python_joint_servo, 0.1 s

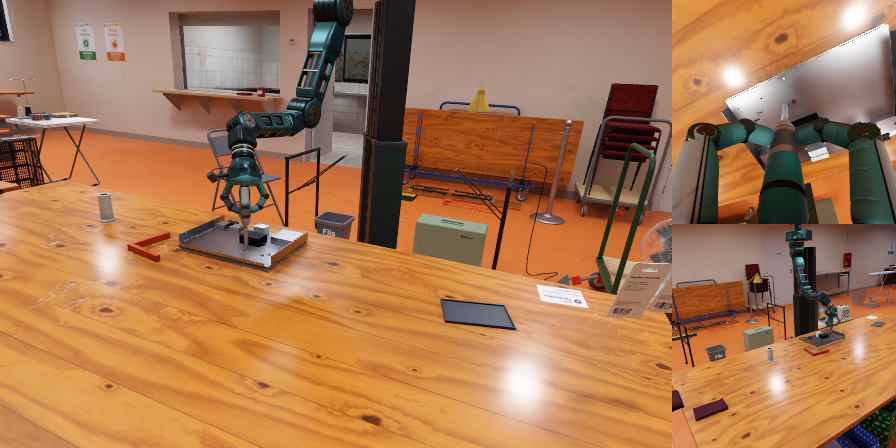R joints -48 18 74 32 -66 127, 336 373 121, -2 1 -100, 10 -100 -1, 24, tips 0 -21 135, 18 11 134, -17 10 134. Torso joints 815. Base. Camera 231 1474 494, -12 -93 -34, -99 11 5
arm.servo_j([-0.843, 0.311, 1.299, 0.563, -1.154, 2.213])
arm.gripper.move(0.024)
arm.move_thumb(0.000, -0.021, 0.135)
arm.move_index(0.018, 0.011, 0.134)
arm.move_middle(-0.017, 0.010, 0.134)
torso.move(0.815)
base.move(0.000, 0.000, 0.000)

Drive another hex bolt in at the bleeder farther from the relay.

arm.servo_j([-0.812, 0.320, 1.280, 0.604, -1.165, 2.181])
arm.gripper.move(0.009)
arm.move_thumb(0.000, -0.012, 0.129)
arm.move_index(0.002, 0.001, 0.121)
arm.move_middle(-0.001, 0.006, 0.123)
